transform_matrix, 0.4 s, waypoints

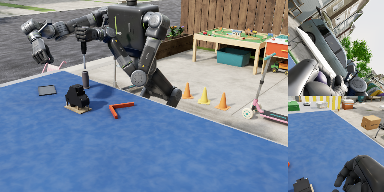R 595 10 997, -37 37 -85, 71 71 1, 0, tips 18 37 106, 18 57 108, 7 43 73, -10 40 66, -21 39 59. L 418 -62 1131, 70 -70 14, -69 -71 -12, 0, tips 35 -63 103, 20 -36 69, 6 -35 69, -9 -31 64, -22 -33 58. Base. Camera 1397 1328 1423, -69 -62 -38, -66 75 0
right matrix: -0.604 0.708 -0.365 0.595 0.601 0.706 0.374 0.010 0.523 0.006 -0.852 0.997; gripper: 0.000; thumb: 0.018 0.037 0.106; index: 0.018 0.057 0.108; middle: 0.007 0.043 0.073; ring: -0.010 0.040 0.066; little: -0.021 0.039 0.059
left matrix: -0.179 -0.691 0.700 0.418 0.014 -0.713 -0.701 -0.062 0.984 -0.115 0.137 1.131; gripper: 0.000; thumb: 0.035 -0.063 0.103; index: 0.020 -0.036 0.069; middle: 0.006 -0.035 0.069; ring: -0.009 -0.031 0.064; little: -0.022 -0.033 0.058
base: 0.000 0.000 0.000

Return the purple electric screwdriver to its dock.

right matrix: -0.604 0.708 -0.365 0.595 0.602 0.706 0.374 0.009 0.522 0.006 -0.853 0.998; index: 0.019 0.056 0.108; ring: -0.010 0.040 0.065
left matrix: -0.182 -0.634 0.752 0.356 0.008 -0.765 -0.644 -0.135 0.983 -0.112 0.144 1.122; thumb: 0.035 -0.066 0.102; index: 0.021 -0.046 0.056; middle: 0.005 -0.044 0.060; ring: -0.009 -0.041 0.054; little: -0.022 -0.041 0.048
